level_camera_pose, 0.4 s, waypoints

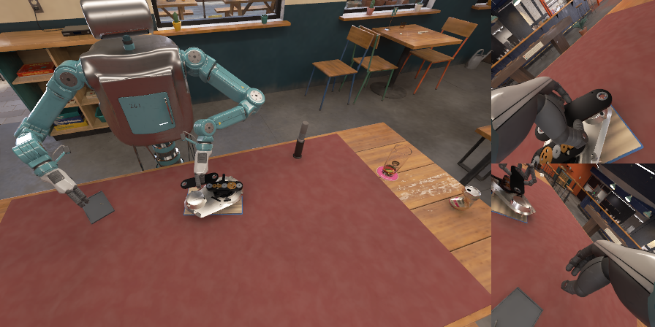R -597 693 495, 13 99 -6, 75 -14 -65, 20, tips 15 29 125, 24 64 125, 6 65 125. L -185 720 609, -14 99 -2, -11 1 99, 27, tips 16 -19 107, 16 -75 108, 6 -45 63. Base. Camera 850, 0 71 70, 100 -1 0
R351673374513599494575486435020t500500500i500500500m500500500 L454680402486599498489501599027t500500500i500500500m500500500 B500500500

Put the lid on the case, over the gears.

R351673374513599494575486435021 L474685407481598498495501600012t499494499i500506499m500501501
